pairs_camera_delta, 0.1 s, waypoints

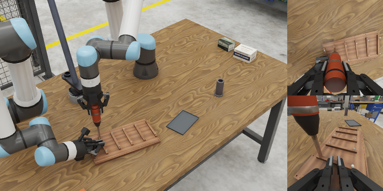R -198 213 1494, 65 -7 75, 70 43 -57, 10. L -205 62 1441, 3 78 63, 98 -14 12, 38. Camera 1140, -2 -78 -63

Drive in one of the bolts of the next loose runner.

R: rotation rx=+0.1 ry=-0.8 rz=+0.1 | L: position x=+0 y=+1 z=+1 rotation rx=-0.3 ry=+0.3 rz=-0.3 grip=-38
